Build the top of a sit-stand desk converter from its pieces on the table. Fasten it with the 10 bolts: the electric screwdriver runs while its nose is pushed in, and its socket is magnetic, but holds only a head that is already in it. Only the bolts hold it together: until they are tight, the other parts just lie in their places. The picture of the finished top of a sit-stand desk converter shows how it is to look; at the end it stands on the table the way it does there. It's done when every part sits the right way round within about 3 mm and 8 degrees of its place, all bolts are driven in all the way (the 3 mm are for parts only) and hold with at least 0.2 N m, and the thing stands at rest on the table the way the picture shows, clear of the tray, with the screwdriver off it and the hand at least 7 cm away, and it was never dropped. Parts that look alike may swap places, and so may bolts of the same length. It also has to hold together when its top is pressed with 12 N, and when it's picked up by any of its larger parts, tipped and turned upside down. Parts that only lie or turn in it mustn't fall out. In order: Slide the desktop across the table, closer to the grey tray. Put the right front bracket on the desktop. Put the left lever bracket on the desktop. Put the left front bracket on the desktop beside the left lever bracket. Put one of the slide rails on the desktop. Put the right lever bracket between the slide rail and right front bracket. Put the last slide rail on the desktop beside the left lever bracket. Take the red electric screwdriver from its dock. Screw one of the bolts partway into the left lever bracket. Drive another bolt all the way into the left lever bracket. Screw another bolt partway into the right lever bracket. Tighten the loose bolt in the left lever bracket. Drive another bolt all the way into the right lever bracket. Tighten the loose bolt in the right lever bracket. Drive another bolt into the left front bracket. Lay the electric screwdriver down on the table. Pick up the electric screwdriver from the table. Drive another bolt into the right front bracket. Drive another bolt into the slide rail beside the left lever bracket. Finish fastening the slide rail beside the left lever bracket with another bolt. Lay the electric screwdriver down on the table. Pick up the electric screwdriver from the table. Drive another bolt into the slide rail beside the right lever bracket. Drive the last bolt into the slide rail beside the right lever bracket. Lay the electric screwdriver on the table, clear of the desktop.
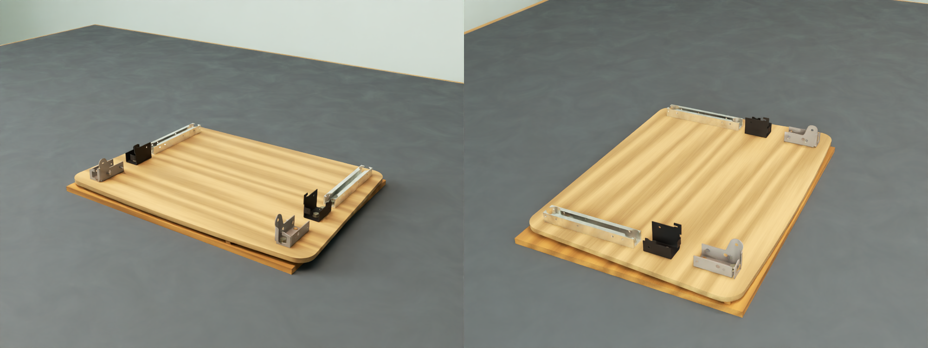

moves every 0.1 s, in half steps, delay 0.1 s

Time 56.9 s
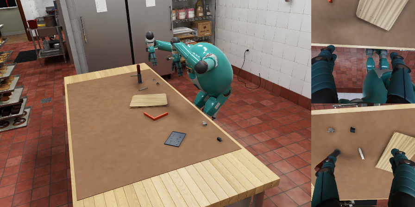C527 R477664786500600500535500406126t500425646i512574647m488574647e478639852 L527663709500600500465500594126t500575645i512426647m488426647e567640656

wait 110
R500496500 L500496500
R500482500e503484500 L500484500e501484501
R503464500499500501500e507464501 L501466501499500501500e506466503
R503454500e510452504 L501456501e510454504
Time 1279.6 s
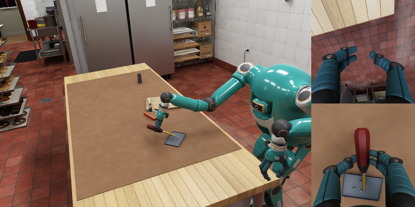C527 R485712582468594508524500597024t500479645i512520646m488520646e573681592 L611695449500600500600500507029t500524645i512478646m488477646e684626437

Re514482460
Re513480462
Re511476463
Re511472466
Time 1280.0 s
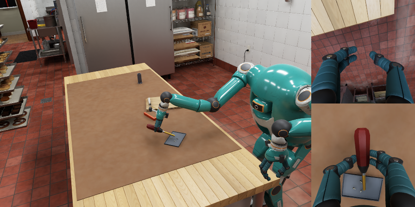C527 R485712582468594508524500597024t500479645i512520646m488520646e575677583 L611695449500600500600500507029t500524645i512478646m488477646e684626436

Re510470467
Re508470469
R504498507500508500500
R509498517500520500500e507494490
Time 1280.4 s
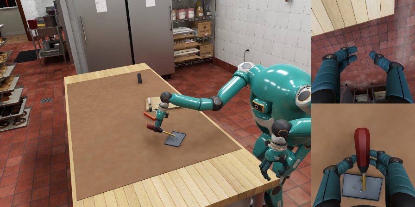C527 R485712582468595508524500597024t500479645i512520646m488520646e577672578 L611695449500600500600500507029t500524645i512478646m488477646e684626437

R513500530500532500500
R517498537500542500500
R523500539500548500500
R527498541500552500500
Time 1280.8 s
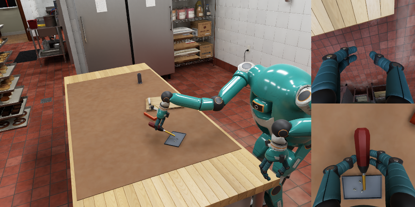C527 R488712589471595516549500587024t500479645i512520646m488520646e578672577 L611695449500600500600500507029t500524645i512478646m488477646e684626437

R531498539500552500500
R534498539500552500500
R537498534500552497500
R541498527500552497500
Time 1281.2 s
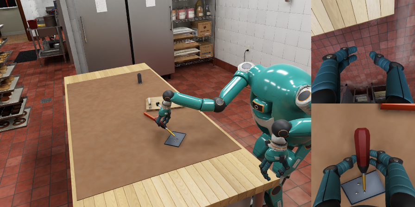C527 R496712598480595525579501561024t500479645i512520646m488520646e580674576 L611695449500600500600500507029t500524645i512478646m488477646e684626437

R540498520500546500500
R534500517500540500500
R527500513500530500500
R517502508501520499500
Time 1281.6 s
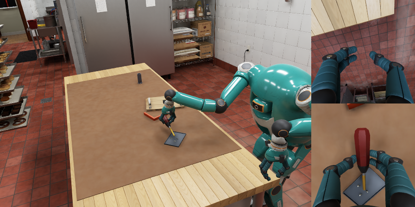C527 R504712602489595530595501532024t500479645i512520646m488520646e582675574 L611695449500600500600500507029t500524645i512478646m488477646e684626436

R510500504501512499500
hold
hold
hold
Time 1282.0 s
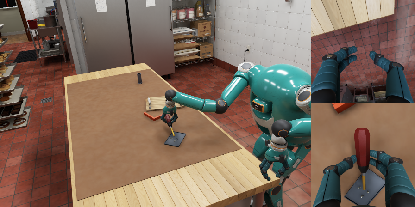C527 R506712603492595531597500525024t500479645i512520646m488520646e582675574 L611695449500600500600500507029t500524645i512478646m488477646e684626437

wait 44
R500500497
R501500493
R506500489
R506502486
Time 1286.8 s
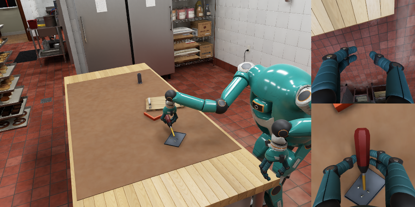C527 R506713602492595531597500525024t500479645i512520646m488520646e583675573 L611695449500600500600500507029t500524645i512478646m488477646e684626437

R504502484
R506504483
R507504484497500500500
R504508487
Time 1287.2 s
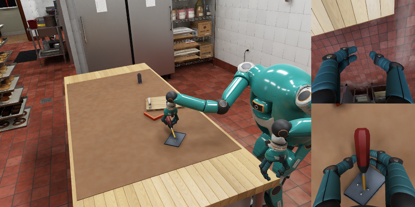C527 R507714598492595530597500525024t500479645i512520646m488520646e584675572 L611695449500600500600500507029t500524645i512478646m488477646e684626437

R508506494500500500500e510500490
R514504500
R514500503
R513498504
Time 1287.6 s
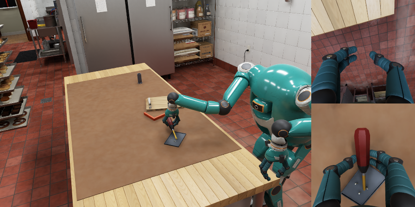C527 R509715598492595530597500525024t500479645i512520646m488520646e587676570 L611695449500600500600500507029t500524645i512478646m488477646e684626437

R510498504
R507498501
hold
hold
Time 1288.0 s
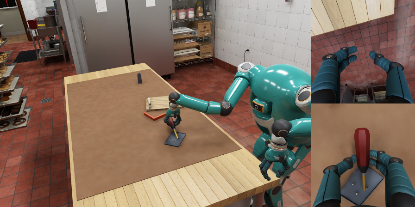C527 R511715599492595530597500525024t500479645i512520646m488520646e588677570 L611695449500600500600500507029t500524645i512478646m488477646e684626437

R497496500
R497492500
R501484504500502500500
R510480510500506500500
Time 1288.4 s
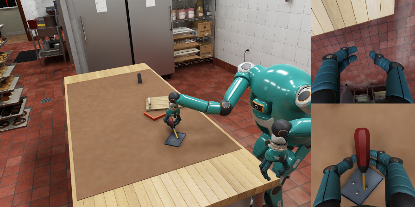C527 R511714599492595530597500525024t500479645i512520646m488520646e587676570 L611695449500600500600500507029t500524645i512478646m488477646e684626437

R524484518500518500500
R537494525500530500500
R541500527500534500500
R540500525499532499500
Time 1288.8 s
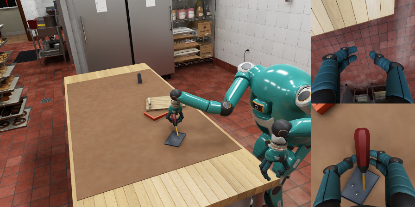C527 R518712604498595531600501506024t500479645i512520646m488520646e589677569 L611695449500600500600500507029t500524645i512478646m488477646e684626437

R528500520499522499500
R518500515500512500500
R509500508500506500500
R503498503
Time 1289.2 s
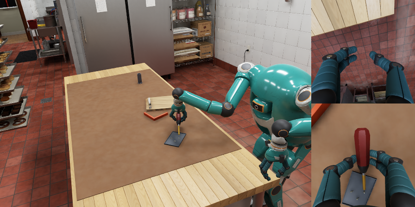C527 R523713607501595530600500495024t500479645i512520646m488520646e590678568 L611695449500600500600500507029t500524645i512478646m488477646e684626437

hold
R500498500
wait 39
Rm500482494
hold
hold
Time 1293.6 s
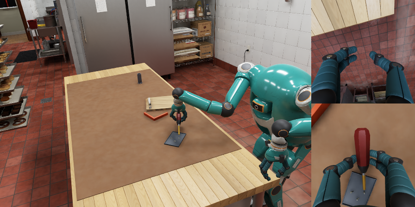C527 R523712607501595530600500494024t500479645i512521646m488520647e590678569 L611695449500600500600500507029t500524645i512478646m488477646e684626437

Rt500522490m500482493
hold
hold
R500502494
R499504487
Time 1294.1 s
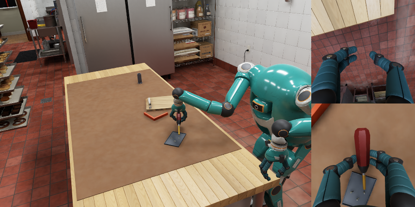C527 R523713607501595530600500494024t500479645i512521646m488520647e591678568 L611695449500600500600500507029t500524645i512478646m488477646e684626437

R498506482
R497508477
R497510477
R498510476
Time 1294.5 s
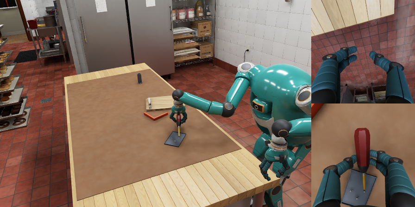C527 R522715603501595530600500494024t500479645i512521646m488520647e591678568 L611695449500600500600500507029t500524645i512478646m488477646e684626437

R500506475
R498502473
R500498472
R500498472
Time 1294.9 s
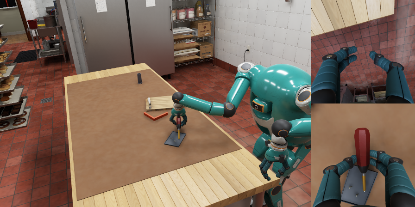C527 R522716598501595530600500494024t500479645i512521646m488520647e593678567 L611695449500600500600500507029t500524645i512478646m488477646e684626437

R498498473
R497498475
R498498476
R498498479
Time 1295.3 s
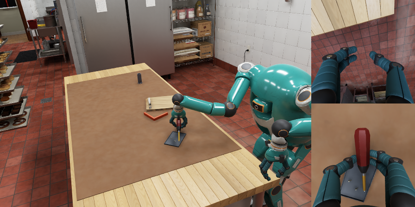C527 R521716592501595530600500494024t500479645i512521646m488520647e593676566 L611695449500600500600500507029t500524645i512478646m488477646e684626437

R499498484
R499498490
hold
hold
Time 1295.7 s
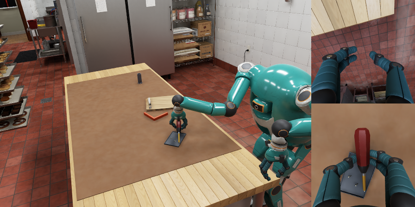C527 R521716589502595530600500494024t500479645i512521646m488520647e593676565 L611695449500600500600500507029t500524645i512478646m488477646e684626437

R501498504
R501498507t500522491
R500500511
R500500514i500482493
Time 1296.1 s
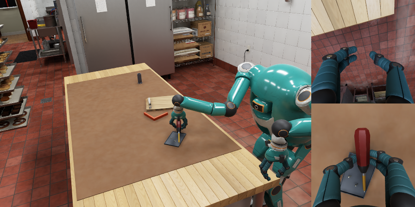C527 R521716590501595530600500495024t500479645i512521646m488520647e593676565 L611695449500600500600500507029t500524645i512478646m488477646e684626437

R500498514
R500498511
R501498507
hold
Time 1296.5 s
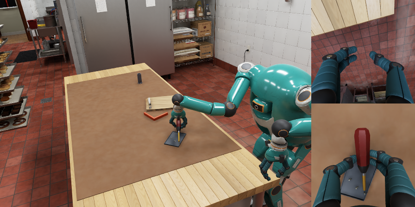C527 R521716592501595530600500495024t500479645i512521646m488520647e593677566 L611695449500600500600500507029t500524645i512478646m488477646e684626437

hold
hold
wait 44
R499498496
R497498492503498500500
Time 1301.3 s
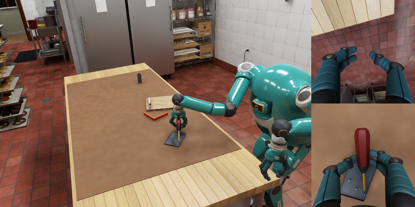C527 R521716592501595530600500494024t500479645i512521646m488520647e593677566 L611695449500600500600500507029t500524645i512478646m488477646e684626437

R496498487504496499500
R496498482503496500500
R494498480501496501500
R493498479501494501500
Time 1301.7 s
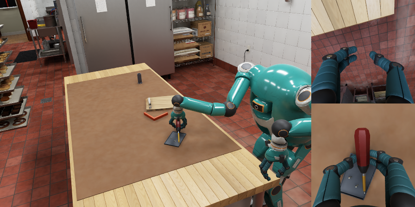C527 R520716589501595532600500497024t500479645i512521646m488520647e593676566 L611695449500600500600500507029t500524645i512478646m488477646e684626437

R489498483500492500500
R483498489500488500500
R480498492500484500500e490488501
R479498490500484500500
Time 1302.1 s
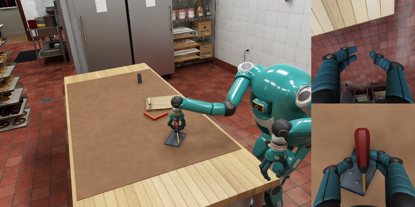C527 R517716586498595532600500506024t500479645i512521646m488520647e591675566 L611695449500600500600500507029t500524645i512478646m488477646e684626437

R482498490500486500500
R486500492500488500500
R487498493
R491498494
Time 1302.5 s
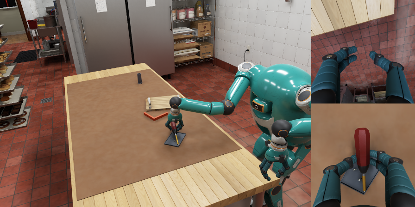C527 R513716584495595532599500514024t500479645i512521646m488520647e589673567 L611695449500600500600500507029t500524645i512478646m488477646e684626436

hold
R499498499
hold
hold
hold
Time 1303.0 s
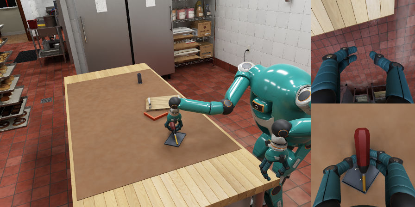C527 R512715584495595532599500514024t500479645i512521646m488520647e589673567 L611695449500600500600500507029t500524645i512478646m488477646e684626436

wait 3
R501498499
R503498497
hold
R501500499
R500500497
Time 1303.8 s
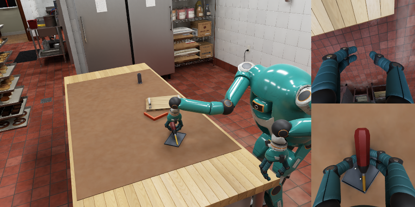C527 R513716583495595532599500514024t500479645i512521646m488520647e589673567 L611695449500600500600500507029t500524645i512478646m488477646e684626436

R501500496
hold
hold
R501498496
